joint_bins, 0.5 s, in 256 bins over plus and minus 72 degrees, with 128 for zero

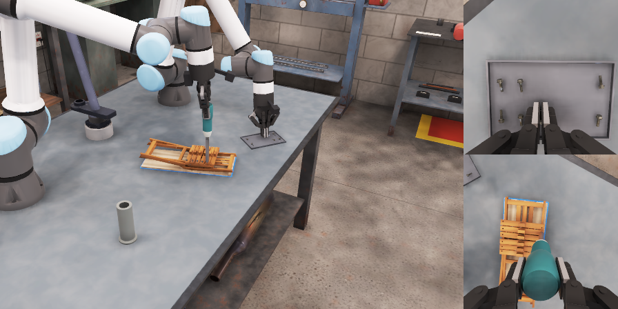R joints 29 8 101 116 89 3, 485 -33 233, 10 6 -99, 43 -90 -1, 34. L joints -4 17 128 154 82 -42, 556 289 31, 16 -13 -98, -61 -79 0, 2. Camera 1077 -1069 772, -38 78 -51, 89 45 3

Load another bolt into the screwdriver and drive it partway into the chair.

128 128 129 129 128 128 0 129 121 116 100 125 142 0
